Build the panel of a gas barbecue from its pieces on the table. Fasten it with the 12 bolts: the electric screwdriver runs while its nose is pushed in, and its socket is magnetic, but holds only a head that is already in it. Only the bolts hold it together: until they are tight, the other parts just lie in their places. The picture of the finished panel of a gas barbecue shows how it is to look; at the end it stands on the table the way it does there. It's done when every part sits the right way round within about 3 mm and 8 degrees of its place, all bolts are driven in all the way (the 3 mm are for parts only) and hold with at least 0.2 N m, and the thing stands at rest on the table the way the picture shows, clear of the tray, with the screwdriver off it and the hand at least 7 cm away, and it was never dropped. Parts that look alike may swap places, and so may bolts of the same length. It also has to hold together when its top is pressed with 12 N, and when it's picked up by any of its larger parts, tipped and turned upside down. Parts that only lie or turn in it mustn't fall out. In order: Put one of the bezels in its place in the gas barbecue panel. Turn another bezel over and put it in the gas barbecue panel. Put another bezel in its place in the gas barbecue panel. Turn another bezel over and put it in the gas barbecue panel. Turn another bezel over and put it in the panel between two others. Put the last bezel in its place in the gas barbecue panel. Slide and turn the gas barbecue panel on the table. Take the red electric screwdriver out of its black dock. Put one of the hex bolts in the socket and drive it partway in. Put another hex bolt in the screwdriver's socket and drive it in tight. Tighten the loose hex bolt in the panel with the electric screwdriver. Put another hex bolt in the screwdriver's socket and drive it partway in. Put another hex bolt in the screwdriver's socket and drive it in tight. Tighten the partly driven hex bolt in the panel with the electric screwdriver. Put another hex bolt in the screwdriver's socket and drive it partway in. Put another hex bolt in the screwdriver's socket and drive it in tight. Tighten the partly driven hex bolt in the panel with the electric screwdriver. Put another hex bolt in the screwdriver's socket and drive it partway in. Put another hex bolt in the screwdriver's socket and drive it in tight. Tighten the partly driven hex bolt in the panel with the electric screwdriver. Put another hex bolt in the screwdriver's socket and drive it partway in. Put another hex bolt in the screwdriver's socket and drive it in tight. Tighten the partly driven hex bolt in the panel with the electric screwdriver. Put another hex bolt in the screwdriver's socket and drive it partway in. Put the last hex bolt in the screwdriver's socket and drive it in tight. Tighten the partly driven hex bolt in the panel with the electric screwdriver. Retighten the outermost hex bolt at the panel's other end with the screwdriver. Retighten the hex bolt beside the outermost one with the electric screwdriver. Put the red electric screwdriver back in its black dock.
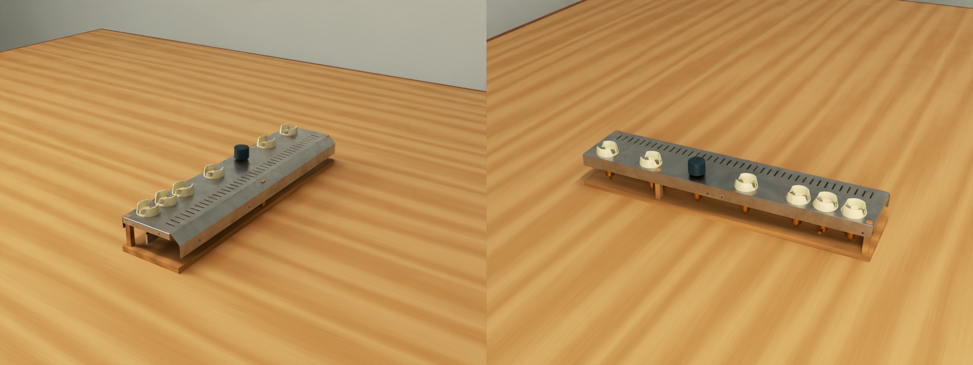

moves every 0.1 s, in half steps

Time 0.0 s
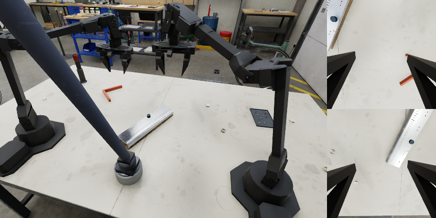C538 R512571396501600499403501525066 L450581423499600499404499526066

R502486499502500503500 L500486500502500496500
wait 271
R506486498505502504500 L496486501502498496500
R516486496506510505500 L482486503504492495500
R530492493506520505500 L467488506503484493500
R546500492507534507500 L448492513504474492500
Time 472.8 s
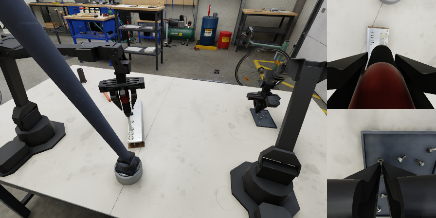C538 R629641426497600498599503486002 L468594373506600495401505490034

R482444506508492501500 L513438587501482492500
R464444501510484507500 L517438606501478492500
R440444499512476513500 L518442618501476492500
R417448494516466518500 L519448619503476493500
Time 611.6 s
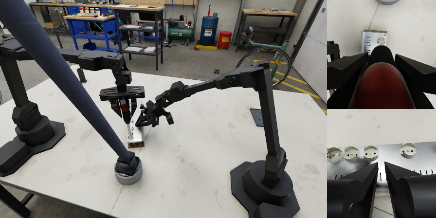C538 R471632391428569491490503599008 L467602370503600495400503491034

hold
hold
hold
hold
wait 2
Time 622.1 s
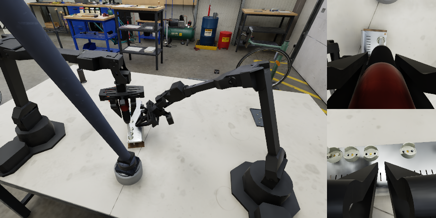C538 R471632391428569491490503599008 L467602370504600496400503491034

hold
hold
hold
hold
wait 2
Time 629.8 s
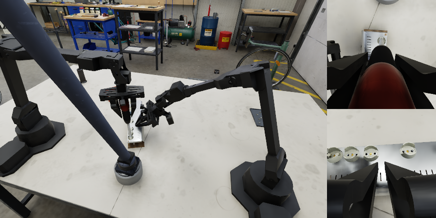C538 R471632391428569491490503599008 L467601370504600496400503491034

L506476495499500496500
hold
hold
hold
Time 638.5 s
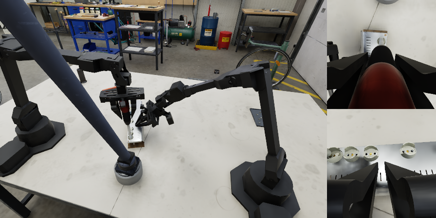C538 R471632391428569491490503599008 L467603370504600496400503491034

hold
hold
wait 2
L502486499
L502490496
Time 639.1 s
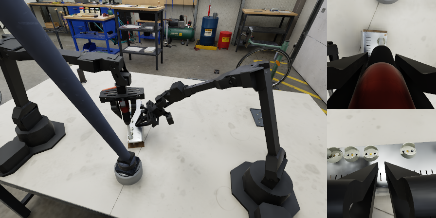C538 R471632391428569491490503599008 L467603370504600496400503491034

L501494494
L503496493
hold
hold
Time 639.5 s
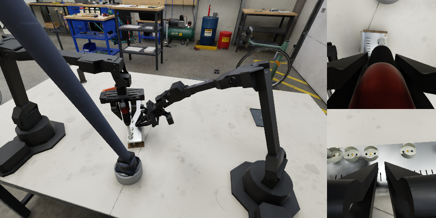C538 R471632391428569491490503599008 L467604370504600496400503491034

hold
hold
hold
hold
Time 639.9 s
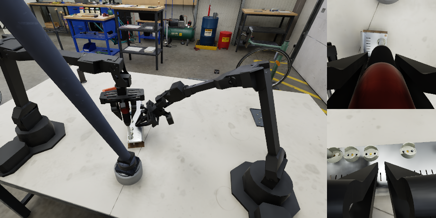C538 R471632391428569491490503599008 L467604370504600496400503491034

hold
hold
hold
hold
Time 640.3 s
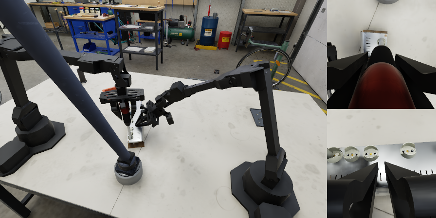C538 R471632391428569491490503599008 L467604370504600496400503491034

hold
hold
hold
hold
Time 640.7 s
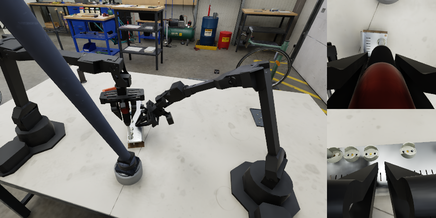C538 R471632391428569491490503599008 L467604370504600496400503491034

hold
hold
hold
hold
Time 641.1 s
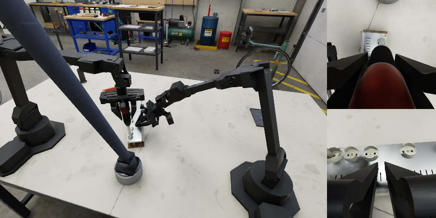C538 R471632391428569491490503599008 L467604370504600496400503491034

hold
hold
hold
hold
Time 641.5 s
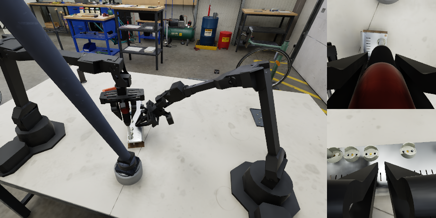C538 R471632391428569491490503599008 L467604370504600496400503491034

hold
hold
hold
hold
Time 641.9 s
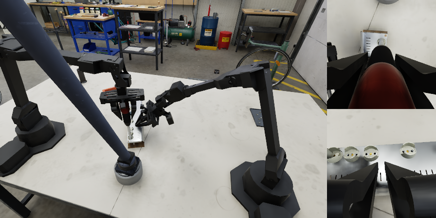C538 R471632391428569491490503599008 L467604370504600496400503491034

hold
hold
hold
hold
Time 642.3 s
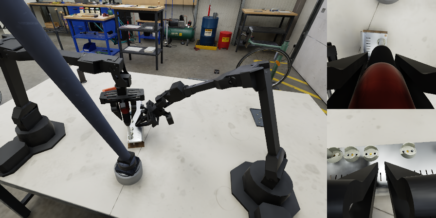C538 R471632391428569491490503599008 L467604370504600496400503491034

hold
hold
hold
hold
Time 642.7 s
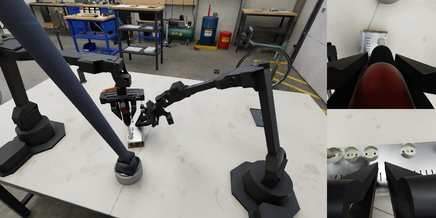C538 R471632391428569491490503599008 L467604370504600496400503491034

hold
hold
hold
hold
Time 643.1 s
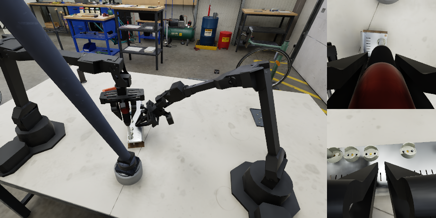C538 R471632391428569491490503599008 L467604370504600496400503491034

hold
hold
hold
hold
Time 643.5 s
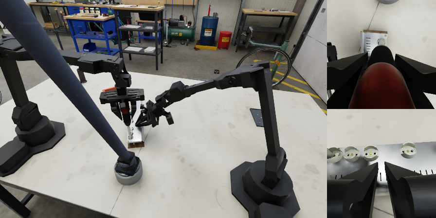C538 R471632391428569491490503599008 L467604370504600496400503491034

hold
hold
hold
hold
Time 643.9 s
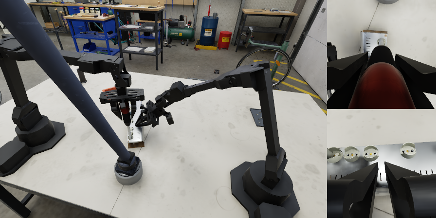C538 R471632391428569491490503599008 L467604370504600496400503491034

hold
hold
hold
hold
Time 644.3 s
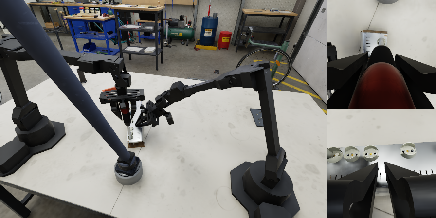C538 R471632391428569491490503599008 L467604370504600496400503491034

hold
R504508499500498497500 L502486496
R506516498499498496500 L502484499
R509526496498498494500 L502484499499496496500
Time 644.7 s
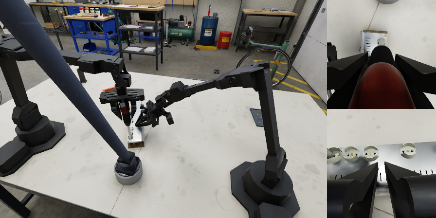C538 R471632391428569491490503599008 L467604370504600496400503491034

R513536493497498490500 L503484500499492496500
R514542492 L503482500499484496500
L503482500498476497500
L502482499498470497500
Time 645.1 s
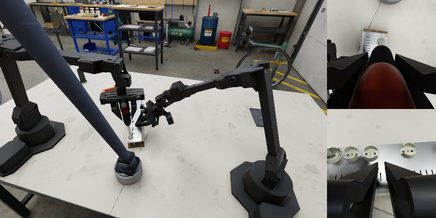C538 R471632391428569491490503599008 L467604370504600496401503484034

L502482499498466497500
L502482499498464497500
L503482500498464497500
L503482500498466497500
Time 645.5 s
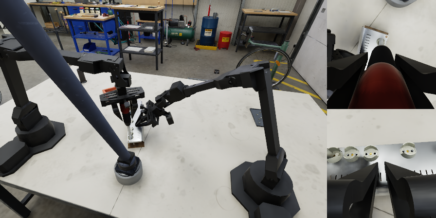C538 R471632391428569491490503599008 L467604370504600496406502465034

L503482500498466497500
L502482499498474497500
L502482499498482497500
hold
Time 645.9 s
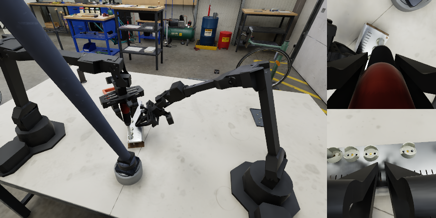C538 R471632391428569491490503599008 L467604370504600496413501451034

hold
hold
hold
hold
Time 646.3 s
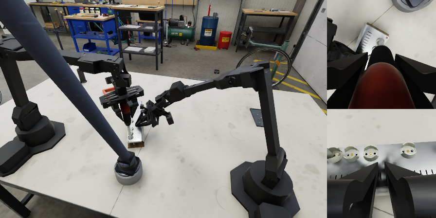C538 R471632391428569491490503599008 L467604370504600496413501450034

hold
hold
hold
hold
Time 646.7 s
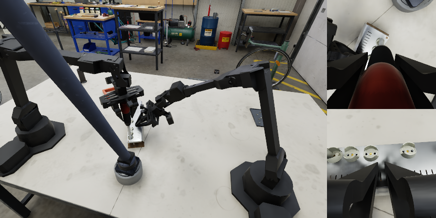C538 R471632391428569491490503599008 L467604370504600496413501450034

hold
hold
hold
hold
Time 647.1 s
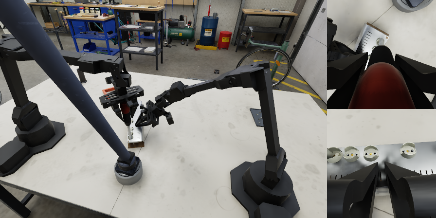C538 R471632391428569491490503599008 L467604370504600496413501450034

hold
hold
hold
hold
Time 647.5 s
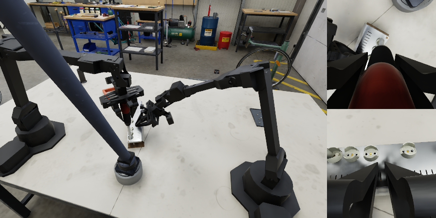C538 R471632391428569491490503599008 L467604370504600496413501450034

hold
hold
hold
hold
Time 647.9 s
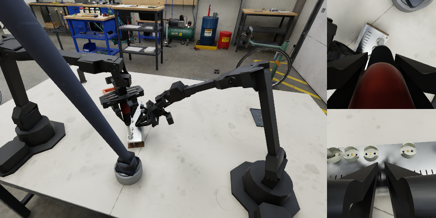C538 R471632391428569491490503599008 L467604370504600496413501450034

hold
hold
hold
hold
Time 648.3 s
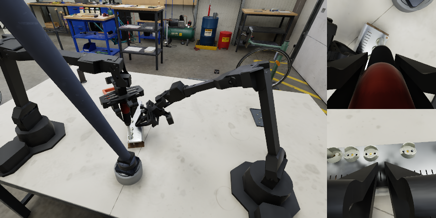C538 R471632391428569491490503599008 L467604370504600496413501450034

hold
hold
hold
hold
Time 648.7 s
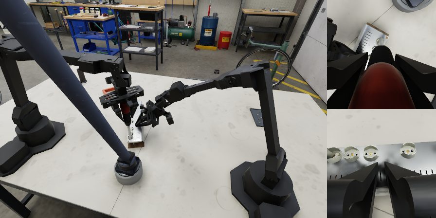C538 R471632391428569491490503599008 L467604370504600496413501450034

hold
hold
L502482499498476497500
L502484499496438498500
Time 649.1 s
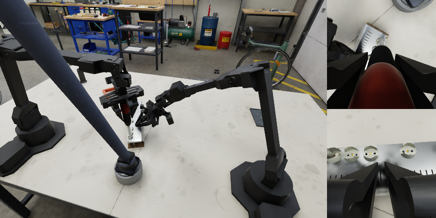C538 R471632391428569491490503599008 L467604370504600496414501448034

L502484499494428499500
L502484499496448498500
hold
hold
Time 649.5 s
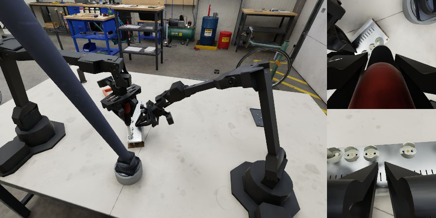C538 R471632391428569491490503599008 L467604370504600496435499424034

hold
hold
hold
hold
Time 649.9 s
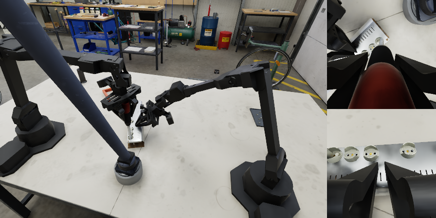C538 R471632391428569491490503599008 L467604370504600496435499424034

hold
hold
hold
hold
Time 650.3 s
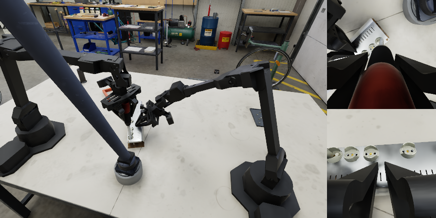C538 R471632391428569491490503599008 L467604370504600496435499424034

hold
hold
hold
hold
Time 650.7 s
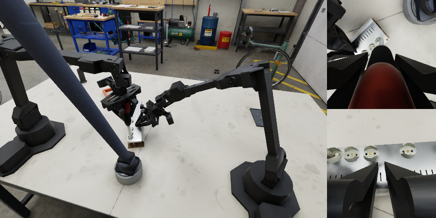C538 R471632391428569491490503599008 L467604370504600496435499424034

hold
hold
hold
hold
